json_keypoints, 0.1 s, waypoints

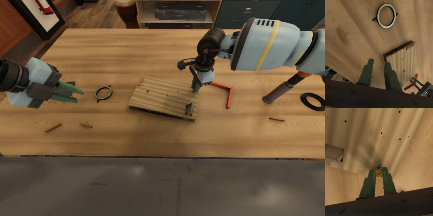R 560 -149 60, 0 0 -100, 96 29 0, 16. L 424 286 175, 32 -31 -89, 65 -61 45, 24. Base. Camera 202 1 472, 51 1 -86, 1 -100 0
{"right": {"points": [560.2, -148.7, 179.9, 543.3, -154.2, 59.8, 577.5, -143.7, 59.9]}, "left": {"points": [385.2, 323.5, 282.3, 437.9, 272.3, 184.9, 409.1, 299.5, 165.1]}, "base": [0.0, 0.0, 0.000]}

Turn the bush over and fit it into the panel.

{"right": {"points": [560.1, -148.1, 177.7, 550.5, -151.3, 57.7, 570.1, -145.3, 57.7]}, "left": {"points": [385.0, 322.7, 282.2, 437.8, 271.5, 184.8, 409.0, 298.7, 164.9]}}
